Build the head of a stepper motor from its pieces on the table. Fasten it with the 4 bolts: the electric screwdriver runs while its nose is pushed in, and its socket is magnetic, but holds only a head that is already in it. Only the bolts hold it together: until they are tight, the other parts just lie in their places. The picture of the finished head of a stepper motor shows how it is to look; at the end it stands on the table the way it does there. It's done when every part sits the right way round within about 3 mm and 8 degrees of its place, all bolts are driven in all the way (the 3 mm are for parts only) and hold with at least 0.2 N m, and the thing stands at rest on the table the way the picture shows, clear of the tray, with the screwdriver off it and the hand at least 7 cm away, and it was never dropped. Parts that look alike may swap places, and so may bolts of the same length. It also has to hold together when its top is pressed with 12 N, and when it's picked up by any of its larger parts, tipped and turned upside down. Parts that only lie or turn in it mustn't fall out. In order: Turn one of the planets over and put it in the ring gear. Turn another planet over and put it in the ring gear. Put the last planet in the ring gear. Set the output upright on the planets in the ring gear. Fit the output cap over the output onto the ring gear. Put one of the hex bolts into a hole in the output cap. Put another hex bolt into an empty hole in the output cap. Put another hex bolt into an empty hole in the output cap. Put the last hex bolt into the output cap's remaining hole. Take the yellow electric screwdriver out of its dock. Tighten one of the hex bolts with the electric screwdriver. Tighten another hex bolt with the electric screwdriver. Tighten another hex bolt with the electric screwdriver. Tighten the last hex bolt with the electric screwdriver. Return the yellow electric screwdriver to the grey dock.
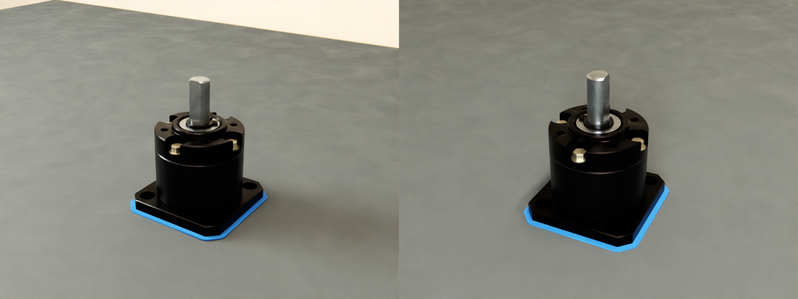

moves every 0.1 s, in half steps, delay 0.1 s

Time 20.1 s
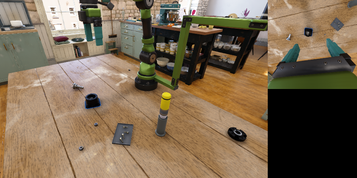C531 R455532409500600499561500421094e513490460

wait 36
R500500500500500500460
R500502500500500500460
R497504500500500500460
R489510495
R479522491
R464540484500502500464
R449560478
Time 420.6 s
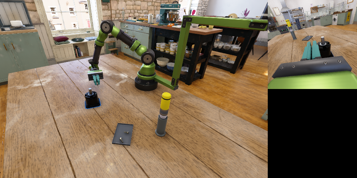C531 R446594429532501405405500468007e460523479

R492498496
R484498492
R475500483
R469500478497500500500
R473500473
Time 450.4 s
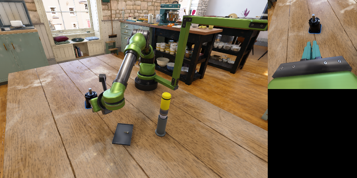C531 R457590376453555569582500557008e506526405

R425498567554500537500
R433510561549498534500
R449518552539498526500
R462520540525500517500
R476516525513500508500
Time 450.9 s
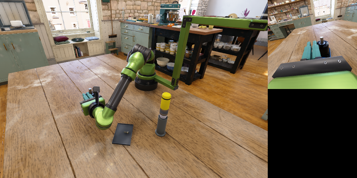C531 R439592393444505582583500556008e507541397

R488510514505500504500
R495506506
R497502502
hold
R500500500
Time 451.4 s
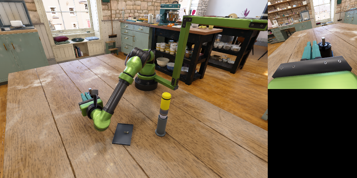C531 R437593396444501583583500556008e505544396

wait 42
R500500503e492496503
R503500508
R509500513
R515502521
R519504530
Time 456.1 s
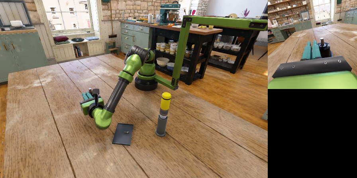C531 R438594398444501583583500556008e505542397

R517504534
R512506533
R504508529
R500510520
R498512511
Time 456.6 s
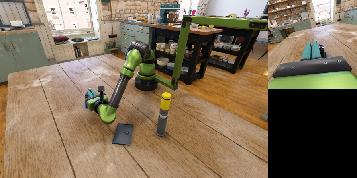C531 R441595406444501583583500556008e505537399

R499510506
R500506503
hold
hold
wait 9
R500504500
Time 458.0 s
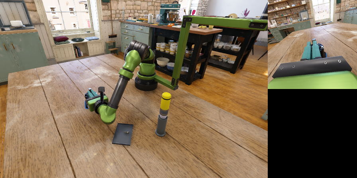C531 R441597408444501583583500556008e504537399

R500506500
R500506500502498499500
R500508500
R500510500500500500500
R500500500
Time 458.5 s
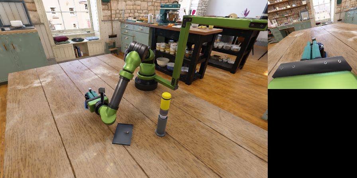C531 R441598407443500582582499557008e504538399

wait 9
R500502500
hold
R500504500
hold
hold
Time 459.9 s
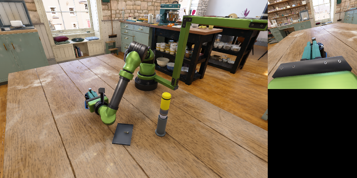C531 R441598407444500583583500556008e504538399

hold
R498504501
R501504502
R503504500
R502504499
R500504497
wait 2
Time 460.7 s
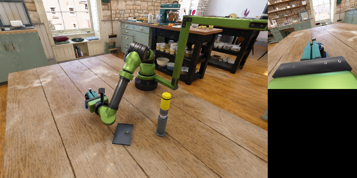C531 R441598407444500583583500556008e504539399

R499504498
R497504500
R498504501
R502504503
R501502504
R502504503
R505504504
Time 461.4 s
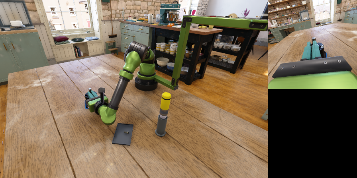C531 R440598408443500582582500557008e504538399

hold
R504504499
R505504496
R504504495
R504504495
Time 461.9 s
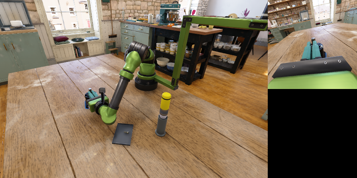C531 R441598408443500582582500557008e504538399

R502504496
R499504496
hold
R498504497
R498504497
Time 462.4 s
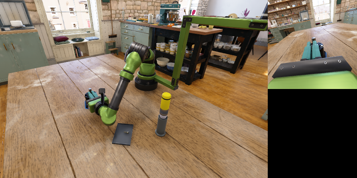C531 R441598407444500583583499556008e504539399

R497502500
R499502498
R500502500
R500502500
R500502500500502500500
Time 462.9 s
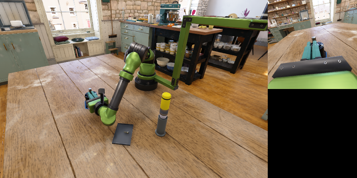C531 R441599407444501583583499556008e504539399

R500504500
R500504500
R500504500
R500504500
R500504500
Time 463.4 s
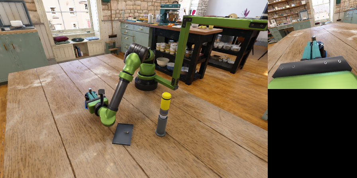C531 R441600407444501583583499556008e504540398

R500504500
R500504500
hold
R500504500
R500506500
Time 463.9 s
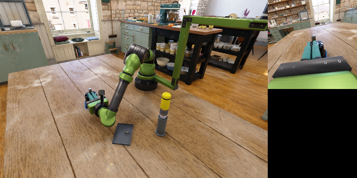C531 R441601407444500583583499556008e503541398

R500506500500500500500
hold
R503504500500500500500
R503502500502500499500
R500500500500500500500
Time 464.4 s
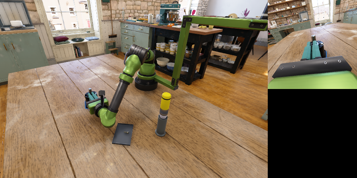C531 R441601407444499583583500556008e504541398

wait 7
R500500500500500500515
R500500500500500500508
hold
hold
hold
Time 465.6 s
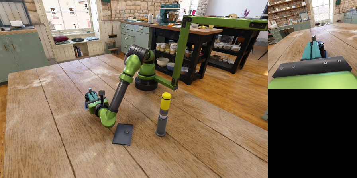C531 R441601407444499583583500556013e504541398

hold
hold
hold
hold
hold
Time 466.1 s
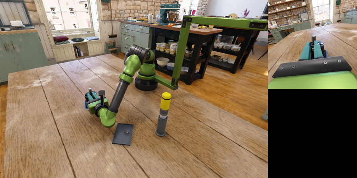C531 R441600407444499583583500556016e504541398

hold
hold
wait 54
R502498499
R503494498
R509492491
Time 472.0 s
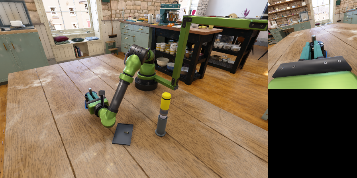C531 R441600407444499583583500556016e504541398

R515490484499504498500
R527492483495512496518
R542498487488524494500
R559502492483536493500
R572508500476548490500
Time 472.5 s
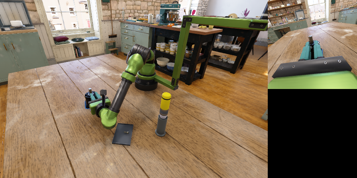C531 R447599404453504588588500547016e506541397

R577512504471556491500
R577514504469560495500
R572514500467560499500
R568514495467562502500
R563512491466562505500
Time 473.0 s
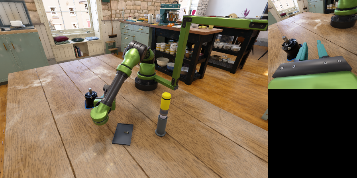C531 R468602404502532595600500498034e502537400

R558512485469562508500
R552510477471562514500
R548510470470562517500
R542510462472562520500
R536510454476562522500
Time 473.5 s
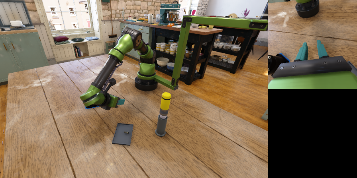C531 R483605398546560565582500442034e497524409

R530508446479560525500
R524506441481560528500
R520506436484562529500
R517508431487562529500
R516508427491560531500
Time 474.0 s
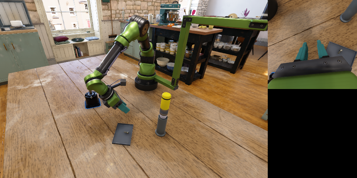C531 R491607383553582520536500407034e506514414

R514508423496560532500
R512508425501560532500
R512510427503558532500e553500494
R510514436504548526500e534504493
R508520453504536519500e519510489
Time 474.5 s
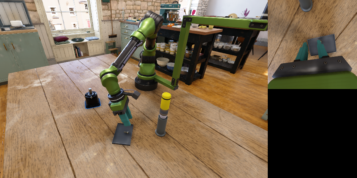C531 R495610363529595494479500402034e521511414

R505522469504524512500
R503518483502512506500e500508493
R499512496500504503500
R499506498e490498503
R502502499500500500500
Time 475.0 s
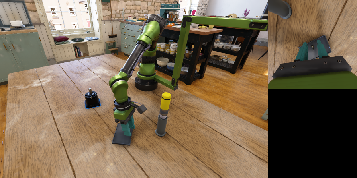C531 R496614355518598491460499408034e523513412

R500500500
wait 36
R500500500500500500483
hold
hold
hold
hold
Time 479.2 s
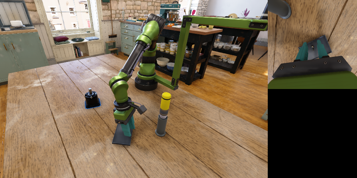C531 R496615355518598491460499408034e522513412

hold
hold
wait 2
Re492496503
R503502500500498500500
R503506500500496500500e488498504
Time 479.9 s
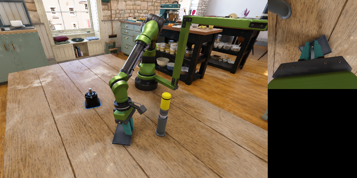C531 R496615355518598491460499408017e521513412

R504510502500494500500
R502512503500494500500
R501512502
R500512500
R502510499
